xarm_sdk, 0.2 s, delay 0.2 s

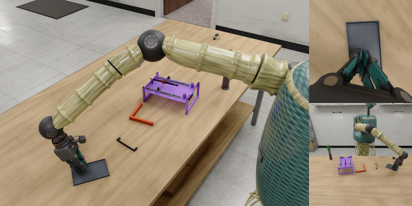R 861 -71 27, -31 -3 -95, -11 99 0, 6. Base. Camera 414 646 946, 14 -78 -61, -99 -15 -3
arm.set_servo_cartesian([861.4, -70.9, 27.4, 179.8, -18.0, -173.4])
arm.set_gripper_position(45)
base.move(0.0, 0.0, 0.0)

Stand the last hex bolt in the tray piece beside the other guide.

arm.set_servo_cartesian([860.1, -73.2, 34.3, 180.5, -18.0, -174.1])
arm.set_gripper_position(40)
